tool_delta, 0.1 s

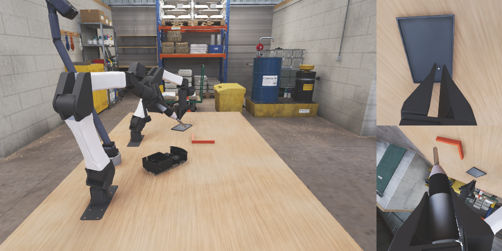R -109 243 1028, 58 50 65, -77 60 22, 36. L -68 433 1562, 1 100 0, -76 1 65, 12. Camera 498, 0 30 96, 100 1 0

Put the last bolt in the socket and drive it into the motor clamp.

R500500500500500500490 L499504500501500525503
